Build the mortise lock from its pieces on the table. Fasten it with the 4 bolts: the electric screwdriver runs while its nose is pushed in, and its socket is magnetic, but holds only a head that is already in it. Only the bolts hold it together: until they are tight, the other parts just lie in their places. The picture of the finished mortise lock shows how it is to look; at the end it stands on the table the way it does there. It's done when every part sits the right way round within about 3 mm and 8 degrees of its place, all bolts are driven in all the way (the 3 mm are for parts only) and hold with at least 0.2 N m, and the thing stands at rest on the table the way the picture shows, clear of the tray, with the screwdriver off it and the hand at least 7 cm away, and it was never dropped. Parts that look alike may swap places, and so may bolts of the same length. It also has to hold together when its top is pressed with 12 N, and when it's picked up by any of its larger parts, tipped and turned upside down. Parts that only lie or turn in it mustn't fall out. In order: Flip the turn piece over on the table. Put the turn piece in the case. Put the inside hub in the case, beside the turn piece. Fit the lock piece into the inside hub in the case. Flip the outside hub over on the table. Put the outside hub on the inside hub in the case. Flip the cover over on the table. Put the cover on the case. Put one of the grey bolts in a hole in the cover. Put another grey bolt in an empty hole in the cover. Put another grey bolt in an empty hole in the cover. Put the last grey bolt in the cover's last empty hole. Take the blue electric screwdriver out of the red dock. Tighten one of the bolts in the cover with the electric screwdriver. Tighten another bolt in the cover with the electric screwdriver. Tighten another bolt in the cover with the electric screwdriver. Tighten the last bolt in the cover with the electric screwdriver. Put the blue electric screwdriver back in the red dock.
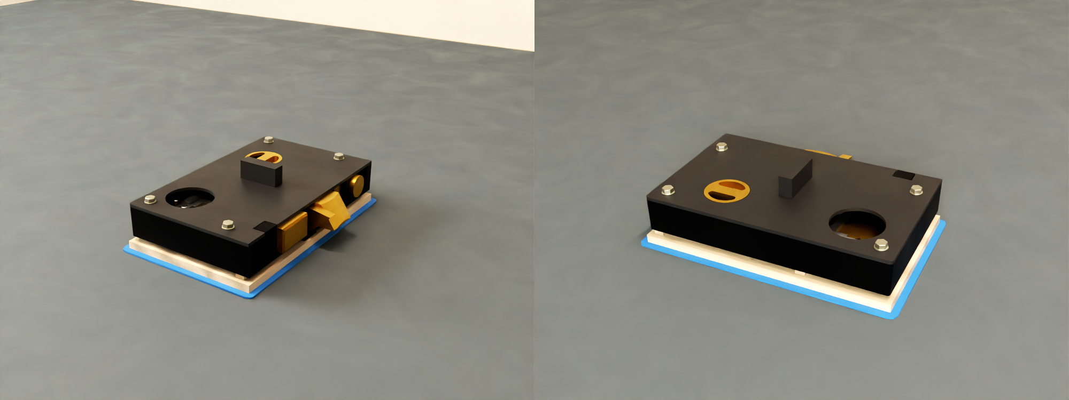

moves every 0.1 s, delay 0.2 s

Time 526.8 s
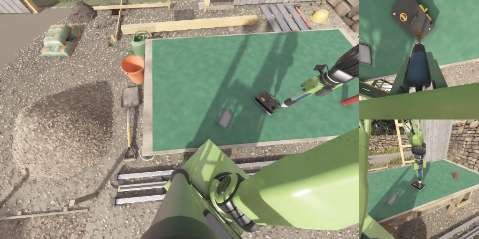C568 R651636325501600502599499510032e608476278

hold
hold
hold
hold
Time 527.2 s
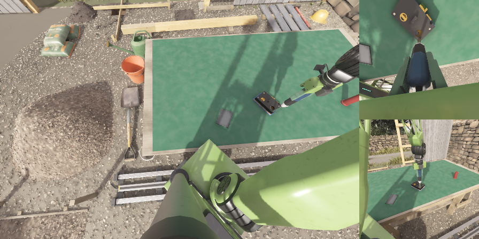C568 R651636325501600502599499510032e608476278

R500505500
R500504500
hold
hold
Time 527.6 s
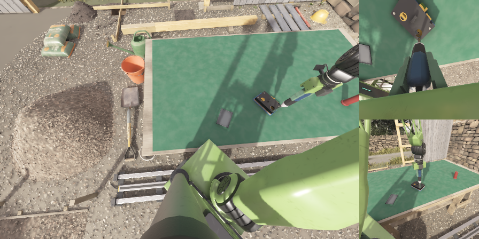C568 R651636325501600502599499510032e608476278

hold
hold
hold
hold
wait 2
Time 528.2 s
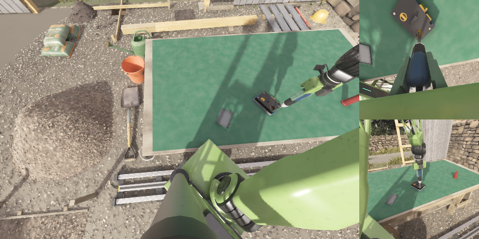C568 R651636325501600502599499510032e608476278

hold
hold
hold
hold
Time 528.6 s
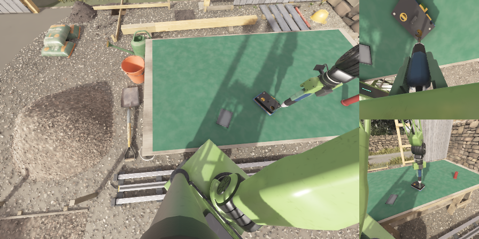C568 R651636325501600502599499510032e608476278

R500505500
R500504501
hold
R500504500
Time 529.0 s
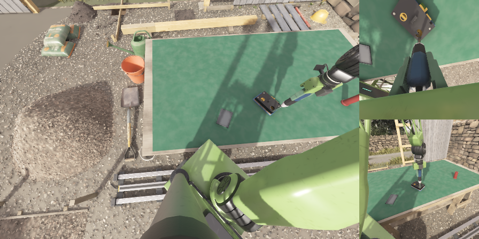C568 R651636325501600502599499510032e608476278

hold
hold
hold
hold
